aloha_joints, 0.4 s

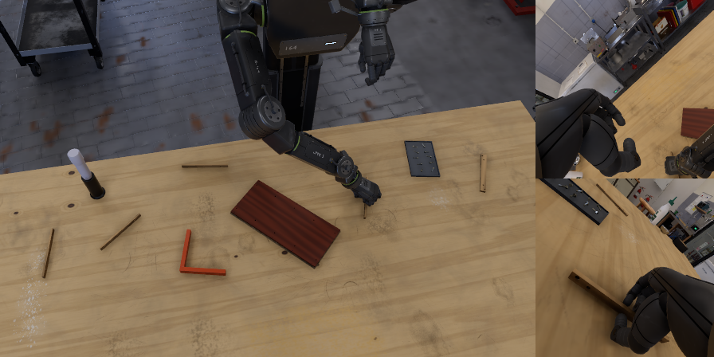R joints 70 0 -126 72 27 -15 63, 444 134 -1, 3 8 -100, 42 90 9, 5, tips 14 27 91, 15 52 91, 5 37 62, -8 34 55, -18 33 50. L joints 141 30 -101 119 99 -81 88, 410 39 509, 0 0 -100, -100 0 0, 11, tips 14 -23 90, 14 -56 92, 5 -36 62, -9 -34 55, -18 -32 50. Torso joints 781. Base. Camera 1083 -317 1200, -54 11 -84, 19 98 1
[2.458, 0.516, -1.758, 2.077, 1.723, -1.414, 1.530, 0.13, 0.014, -0.023, 0.090, 0.014, -0.056, 0.092, 0.005, -0.036, 0.062, -0.009, -0.034, 0.055, -0.018, -0.032, 0.050, 1.214, 0.006, -2.204, 1.260, 0.472, -0.263, 1.104, 0.07, 0.014, 0.027, 0.091, 0.015, 0.052, 0.091, 0.005, 0.037, 0.062, -0.008, 0.034, 0.055, -0.018, 0.033, 0.050, 0.781, 0.000, 0.000, 0.000]

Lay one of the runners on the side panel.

[2.458, 0.516, -1.758, 2.077, 1.723, -1.414, 1.530, 0.14, 0.014, -0.023, 0.090, 0.014, -0.056, 0.091, 0.005, -0.036, 0.063, -0.009, -0.034, 0.055, -0.018, -0.032, 0.050, 1.211, 0.006, -2.202, 1.258, 0.469, -0.264, 1.103, 0.00, 0.014, 0.032, 0.091, 0.015, 0.047, 0.091, 0.005, 0.037, 0.062, -0.008, 0.034, 0.055, -0.018, 0.033, 0.050, 0.781, 0.000, 0.000, 0.000]
